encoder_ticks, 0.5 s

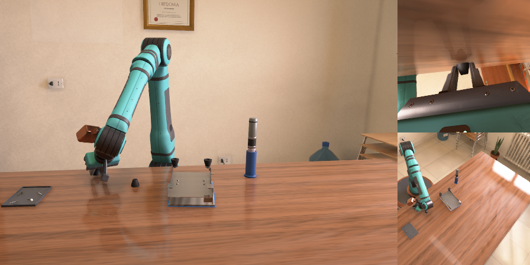R joints 48 5 122 -32 91 145, 270 -409 22, -75 4 -66, -5 -100 -1, 27. Base. Camera 1427 -801 418, -78 58 -21, 59 80 2
2595,2105,3441,1685,3083,3703,27,0,0,2048

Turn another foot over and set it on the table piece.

2729,1968,3483,1935,2809,3500,0,0,0,2048
